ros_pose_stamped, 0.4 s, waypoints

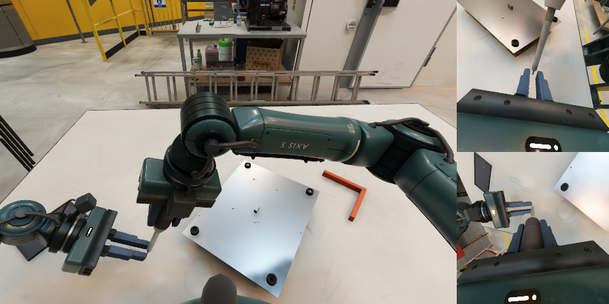R 322 102 204, -1 42 -91, 19 -89 -41, 30. L 323 173 85, 1 -82 -57, -100 -1 0, 14. Base. Camera 114 -3 531, 76 -3 -65, -3 -100 0
right_pose: {position: {x: 0.3224, y: 0.1015, z: 0.2041}, orientation: {x: -0.972, y: -0.093, z: -0.016, w: 0.214}}
right_gripper: {position: 0.0304}
left_pose: {position: {x: 0.3235, y: 0.1730, z: 0.0851}, orientation: {x: 0.629, y: -0.625, z: 0.328, w: 0.325}}
left_gripper: {position: 0.0137}
base: {forward: 0.0000, left: 0.0000, turn_left: 0.000}

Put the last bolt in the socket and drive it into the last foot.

right_pose: {position: {x: 0.3180, y: 0.0810, z: 0.2154}, orientation: {x: -0.976, y: -0.093, z: -0.013, w: 0.197}}
right_gripper: {position: 0.0013}
left_pose: {position: {x: 0.3260, y: 0.2349, z: 0.0913}, orientation: {x: 0.702, y: -0.581, z: 0.314, w: 0.266}}
left_gripper: {position: 0.0167}
